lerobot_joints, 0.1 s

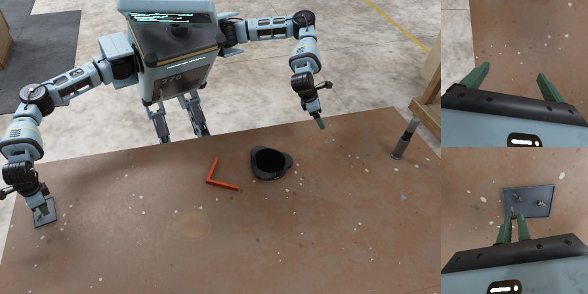R joints 109 83 -86 68 -88 82 -112, 431 -687 54, 0 0 -100, -99 -12 0, 14. L joints 144 58 -123 105 -112 81 -73, 560 436 116, 27 43 -86, 85 -53 1, 101. Torso joints 345. Base. Camera 1313 -437 1078, -61 32 -73, 47 88 -1
{"right_j1.pos": 109.1, "right_j2.pos": 82.8, "right_j3.pos": -85.7, "right_j4.pos": 67.9, "right_j5.pos": -88.4, "right_j6.pos": 81.9, "right_j7.pos": -112.0, "right_grip.pos": 12, "left_j1.pos": 143.7, "left_j2.pos": 58.3, "left_j3.pos": -123.1, "left_j4.pos": 104.6, "left_j5.pos": -112.3, "left_j6.pos": 81.1, "left_j7.pos": -73.1, "left_grip.pos": 92, "t1.pos": 344.8, "forward.pos": 0.0, "left.pos": 0.0, "turn_left.pos": 0.0}

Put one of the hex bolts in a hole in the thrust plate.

{"right_j1.pos": 111.6, "right_j2.pos": 83.1, "right_j3.pos": -82.9, "right_j4.pos": 72.0, "right_j5.pos": -88.5, "right_j6.pos": 87.7, "right_j7.pos": -107.8, "right_grip.pos": 0, "left_j1.pos": 143.6, "left_j2.pos": 58.4, "left_j3.pos": -123.0, "left_j4.pos": 104.4, "left_j5.pos": -112.0, "left_j6.pos": 80.9, "left_j7.pos": -73.4, "left_grip.pos": 92, "t1.pos": 344.9, "forward.pos": 0.0, "left.pos": 0.3, "turn_left.pos": 0.0}
